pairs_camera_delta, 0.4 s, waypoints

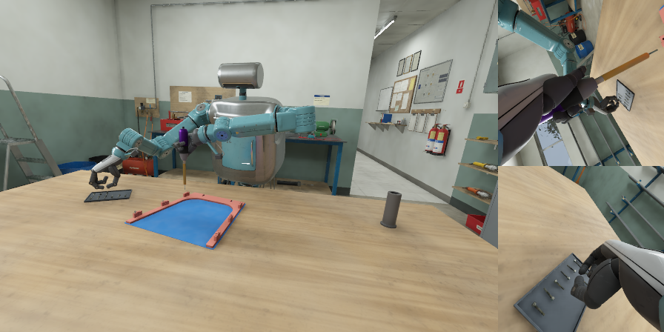R -559 92 881, -1 99 16, -86 7 -50, 0, tips 18 37 106, 18 57 108, 6 43 74. L -297 -55 841, -85 43 -30, 42 20 -89, 0, tips 66 -95 79, 21 -30 75, 5 -28 62. Base. Camera 353, 4 -97 -24

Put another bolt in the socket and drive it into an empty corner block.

R: position x=+0 y=+0 z=+0 thumb thumb_x=+0 thumb_y=+1 thumb_z=+0 index index_x=+0 index_y=+0 index_z=+0 middle middle_x=+0 middle_y=+0 middle_z=+0 | L: position x=+2 y=+7 z=-3 rotation rx=+0.1 ry=+0.1 rz=-0.2 grip=+1 thumb thumb_x=-2 thumb_y=+0 thumb_z=+1 index index_x=+1 index_y=+0 index_z=-7 middle middle_x=+0 middle_y=-4 middle_z=-4 | base forward=+0 left=+0 turn_left=+0.0
